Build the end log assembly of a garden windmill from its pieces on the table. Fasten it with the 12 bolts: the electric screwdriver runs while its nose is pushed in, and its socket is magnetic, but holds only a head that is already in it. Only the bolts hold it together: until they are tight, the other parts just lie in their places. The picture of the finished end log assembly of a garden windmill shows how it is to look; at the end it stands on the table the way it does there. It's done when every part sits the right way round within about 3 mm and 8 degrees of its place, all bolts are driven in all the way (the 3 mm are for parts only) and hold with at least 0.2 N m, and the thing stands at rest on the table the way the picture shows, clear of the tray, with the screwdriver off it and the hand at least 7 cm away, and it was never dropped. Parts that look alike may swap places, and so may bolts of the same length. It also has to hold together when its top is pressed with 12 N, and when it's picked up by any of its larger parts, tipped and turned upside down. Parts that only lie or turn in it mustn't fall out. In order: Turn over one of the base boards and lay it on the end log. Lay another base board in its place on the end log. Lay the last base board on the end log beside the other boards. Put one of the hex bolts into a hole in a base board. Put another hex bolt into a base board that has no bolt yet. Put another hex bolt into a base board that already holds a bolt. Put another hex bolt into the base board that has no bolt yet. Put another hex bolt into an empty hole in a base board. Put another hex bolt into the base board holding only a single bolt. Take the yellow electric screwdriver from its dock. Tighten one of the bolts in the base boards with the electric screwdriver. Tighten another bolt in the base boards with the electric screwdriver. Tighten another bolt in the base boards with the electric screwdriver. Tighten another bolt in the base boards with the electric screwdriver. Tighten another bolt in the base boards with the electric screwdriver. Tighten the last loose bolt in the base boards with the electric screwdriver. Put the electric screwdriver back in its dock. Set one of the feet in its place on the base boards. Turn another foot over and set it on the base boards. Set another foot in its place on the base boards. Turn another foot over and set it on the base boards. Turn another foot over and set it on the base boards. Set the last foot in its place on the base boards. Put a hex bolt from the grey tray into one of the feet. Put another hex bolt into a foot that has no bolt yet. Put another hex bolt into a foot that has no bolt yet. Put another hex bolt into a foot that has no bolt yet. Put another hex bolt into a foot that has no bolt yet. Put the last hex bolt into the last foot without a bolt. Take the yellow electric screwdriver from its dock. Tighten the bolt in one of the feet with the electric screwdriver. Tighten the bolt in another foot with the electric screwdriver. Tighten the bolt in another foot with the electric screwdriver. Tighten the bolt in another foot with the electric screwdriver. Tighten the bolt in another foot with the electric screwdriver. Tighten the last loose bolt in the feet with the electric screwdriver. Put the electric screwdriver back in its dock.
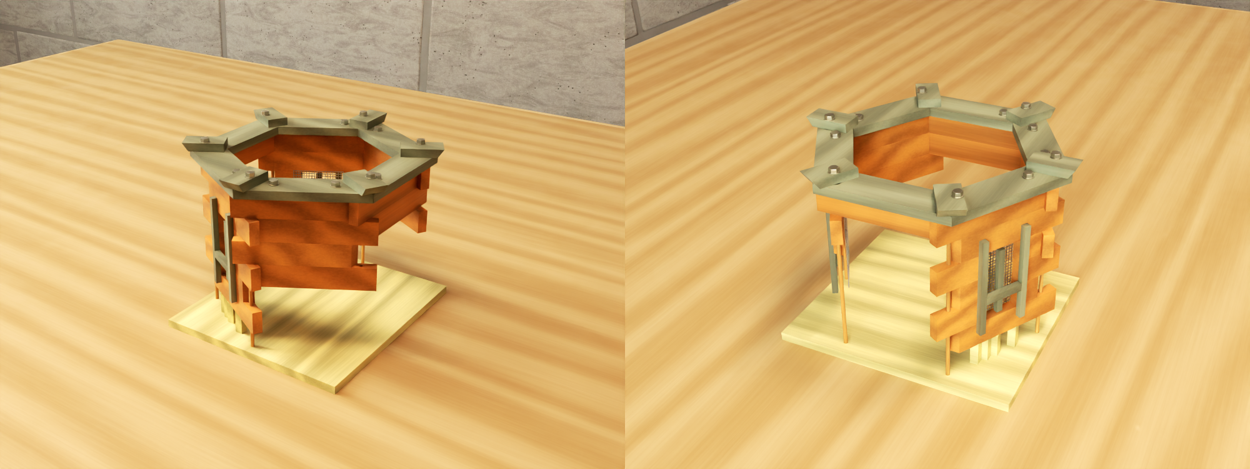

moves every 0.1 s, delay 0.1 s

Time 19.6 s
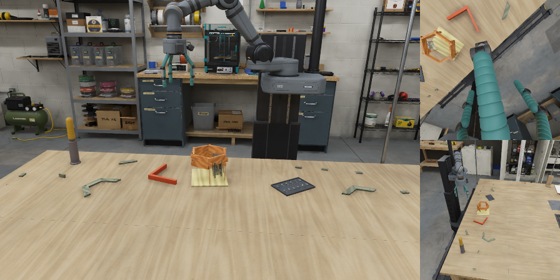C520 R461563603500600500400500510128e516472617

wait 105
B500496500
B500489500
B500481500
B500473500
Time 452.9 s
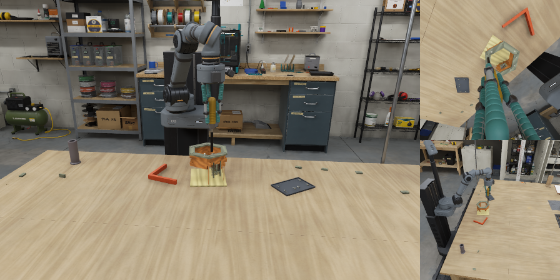C520 R501583535503600501403502525030e475515588

R501503501
R500501500
hold
hold
hold
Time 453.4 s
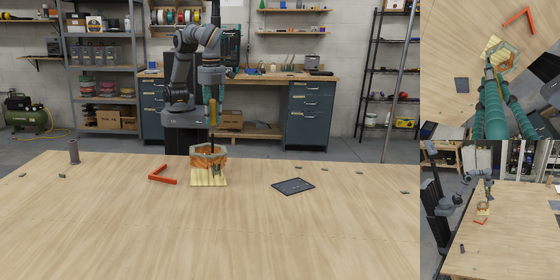C520 R502584535503600501403503525030e475515588

hold
R500501500
R500502500499499500500
R500502500
hold
R500501500
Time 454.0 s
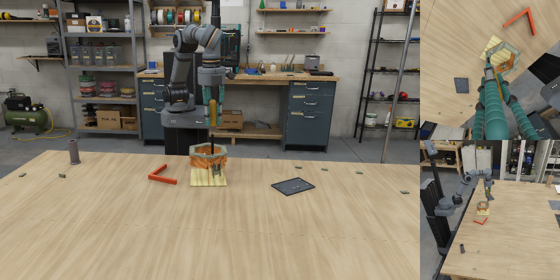C520 R502585535503600500403503524030e474515588

hold
hold
R499499501
hold
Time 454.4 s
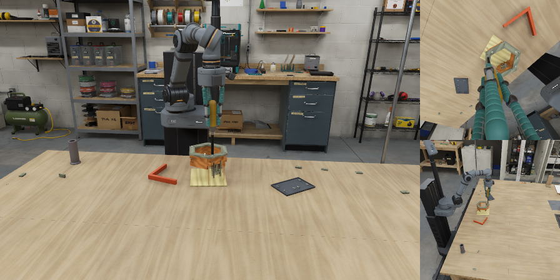C520 R502586535503600500403502524030e474515588

R500499500
hold
hold
hold
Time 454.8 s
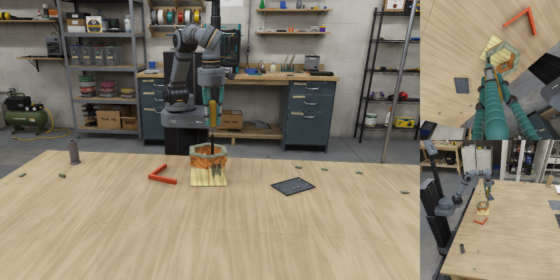C520 R502585535503600500403503524030e474515588

R500502500
R500504500
R500506500
hold
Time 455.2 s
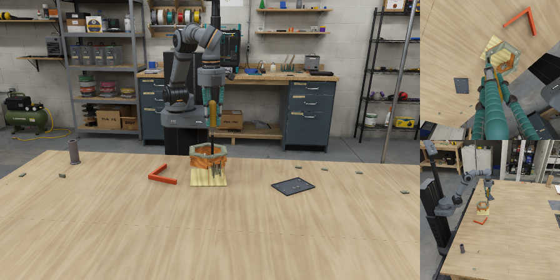C520 R502586536503600500403503524030e474515588

hold
R500504500
R500505500
R500505499
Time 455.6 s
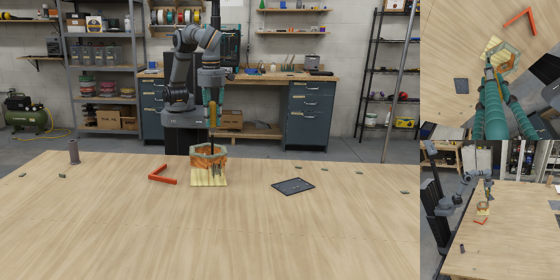C520 R502586536503600500403503524030e474515589

R500505499
hold
hold
R500505500
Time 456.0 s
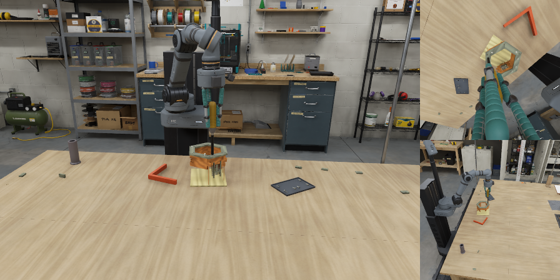C520 R502587536503600500403503524030e474515588

hold
hold
R500505499
hold
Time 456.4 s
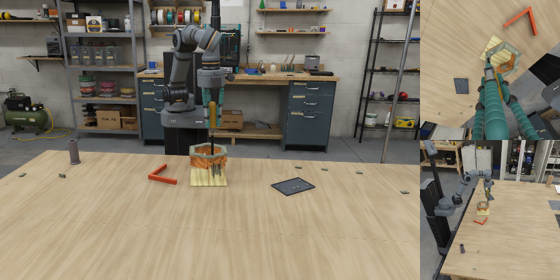C520 R502587536503600500403503524030e474515589

hold
R500505500
hold
hold
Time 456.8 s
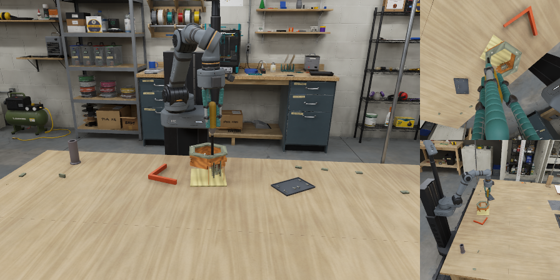C520 R502587536503600500403503524030e474515589

hold
R500506499
R500507499
R500508499
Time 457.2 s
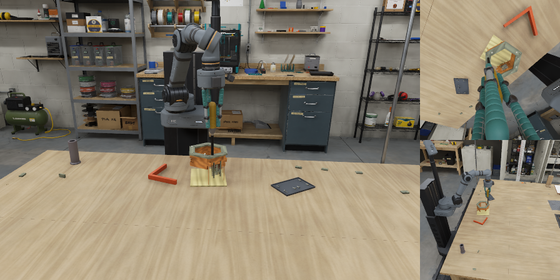C520 R502587536503600500403503524030e474515589

hold
R501509499
hold
hold
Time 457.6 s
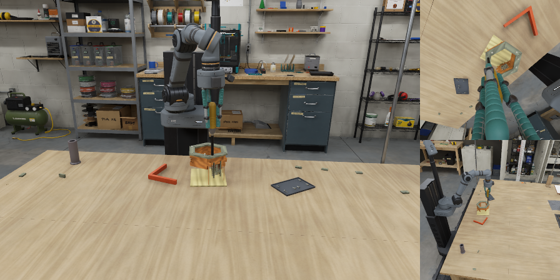C520 R502587536503600500403503524030e474515589

hold
hold
R500509499
hold
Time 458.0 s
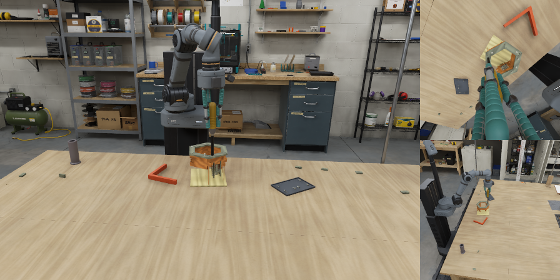C520 R502588536503600500403503524030e474515588

hold
hold
hold
hold
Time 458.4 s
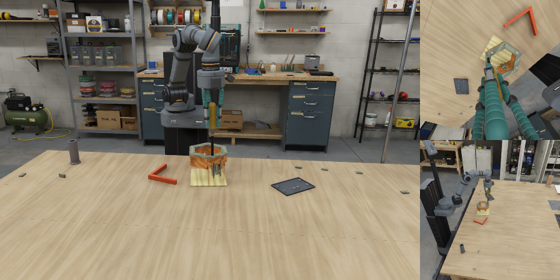C520 R502588536503600499403503524030e474515589

R500509499
hold
hold
hold
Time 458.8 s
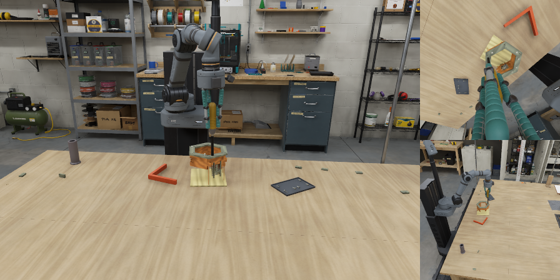C520 R502588536503600499403503524030e474515589

R500509499
hold
hold
hold
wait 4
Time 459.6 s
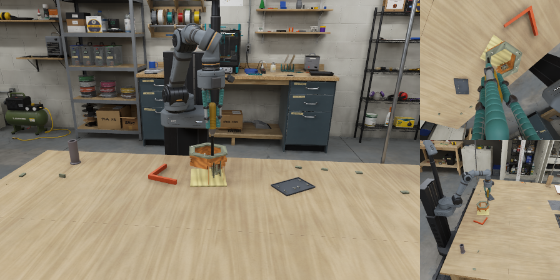C520 R502588536503600499403503524030e474515589

R500508499
R500503499
R497500498501500498500
R490500497502500493500
R484502496502501488500
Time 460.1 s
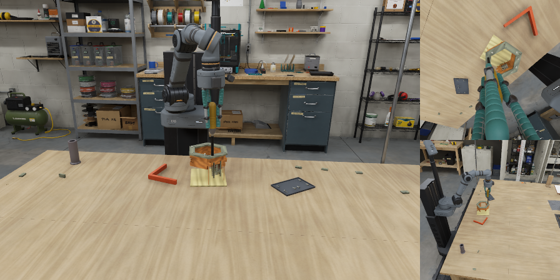C520 R501587535504600500403504524030e473515588

R481504496503501485500
R481505496503500486500
R483505497502500487500
R484506498502500488500
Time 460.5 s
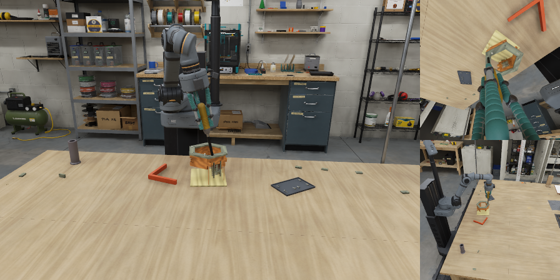C520 R494588534526596504406524525030e460515588

R485506498502500489500
R488505498502500492500
R493502499
R496499499500500501500
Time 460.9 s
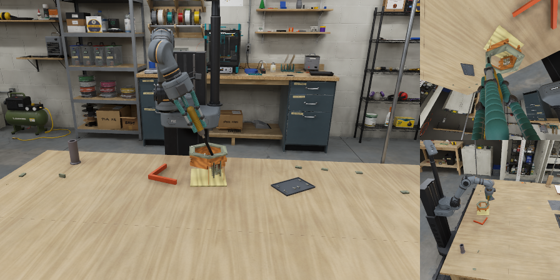C520 R488590533544590507412541525030e450516587

R496497499500500499500
R497493499500500499500
R502486500499501504500
R508482502498500510500
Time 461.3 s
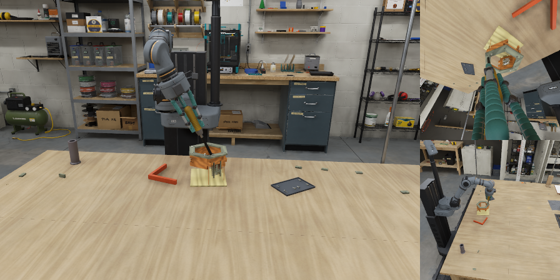C520 R486588533544589507413541525030e449516586

R510484503498499515500
R508488502498500517500
R506492501497500517500
R505494501497500516500
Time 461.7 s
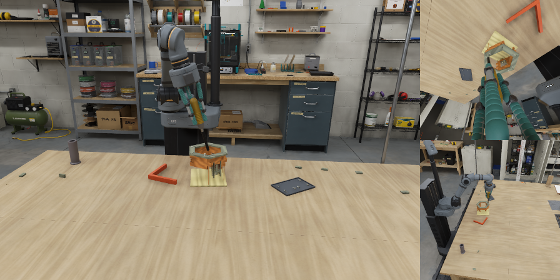C520 R489582533526597504406524525030e458514588

R504496501498500513500
R503499500498500510500
R501501500499500506500
R500502500500500503500
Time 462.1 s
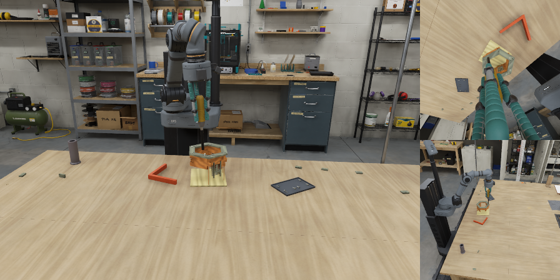C520 R491580534506600501403506524030e467514588

hold
R500500500
hold
hold
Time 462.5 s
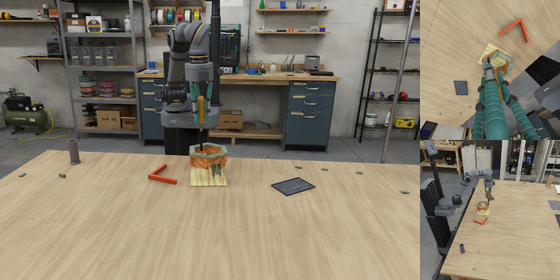C520 R491581534503600501403503524030e468515588

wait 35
R500499501
R498499504499500501500
R496499508
R494499511
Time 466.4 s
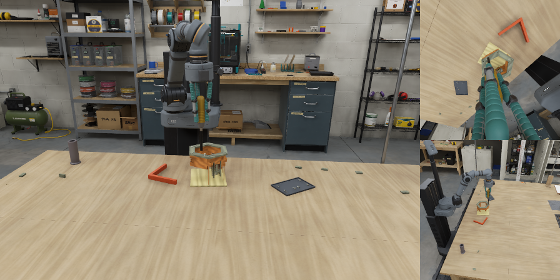C520 R491581534503600500403503524030e468514589

R492499512
R491500512
R492500512
R491500513
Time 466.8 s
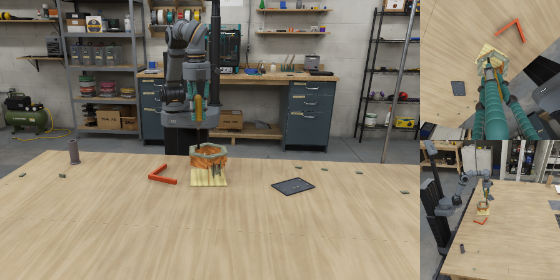C520 R488581539503600499403503524030e465511595

R490499513
R490499513
R491499512
R492499512
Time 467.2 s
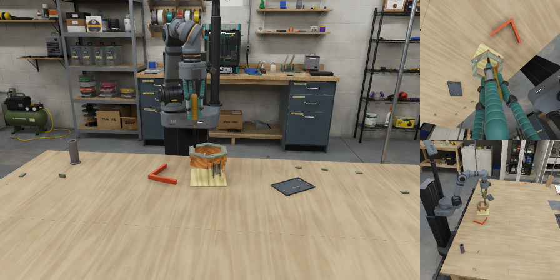C520 R484581545503600499403503524030e461509600

R492499512
R491500511
R491500511
R491500512
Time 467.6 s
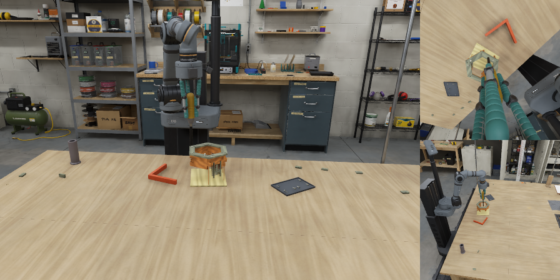C520 R480582550503600499403503524030e458508605

R492500513
R493503511
R495508508
R497511505
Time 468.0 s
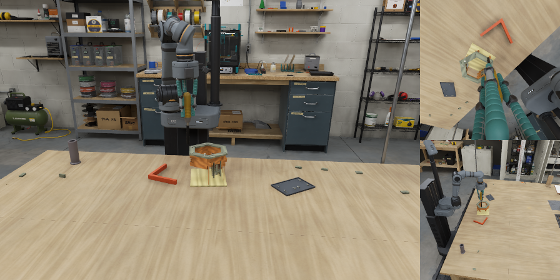C520 R477582555503600499403503524030e455507611

R499511502
R499509500
R500507500
hold
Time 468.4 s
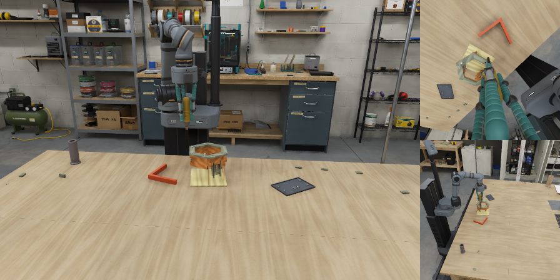C520 R476587556502600500403502524030e454507611

R501500501
R502499500
R502499500
R502499500
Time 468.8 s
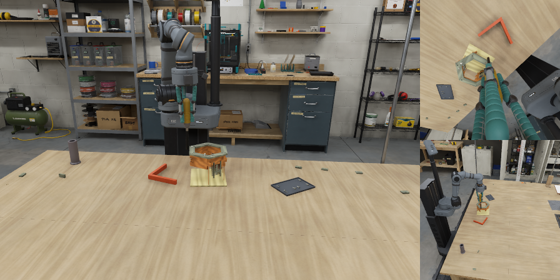C520 R476588556503600500403503524030e454507611

R503499500
hold
R502499500
hold
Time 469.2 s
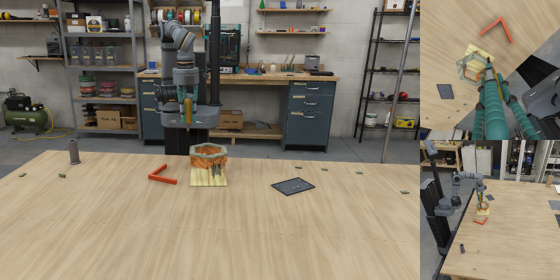C520 R477588556502600500403502524030e455507611

hold
hold
R500499500500500499500
hold
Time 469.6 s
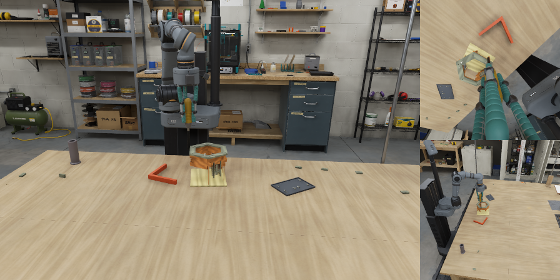C520 R477588556502600500403502524030e455507611

hold
R500499500
R498499500
R497496500
